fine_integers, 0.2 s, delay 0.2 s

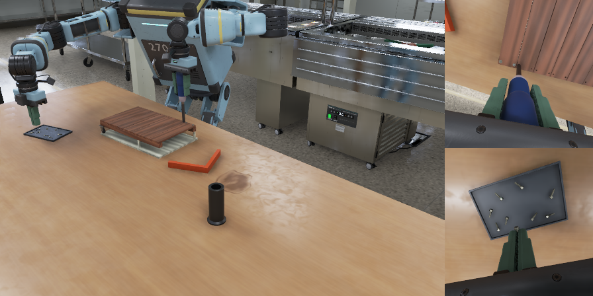R 643 -248 59, -1 0 -100, 7 100 0, 2. L 427 241 176, 0 1 -100, -22 -98 -1, 34. Base. Camera 1590 935 619, -81 -38 -44, -42 91 0
64281,-24820,5873,-1058,-31330,55,193,42731,24105,17642,-31158,3460,35,3402,0,0,0

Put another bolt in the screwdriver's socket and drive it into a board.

63046,-22708,7042,-1978,-30783,-1657,269,43096,22586,18165,-30018,3306,513,2013,8,16,-1
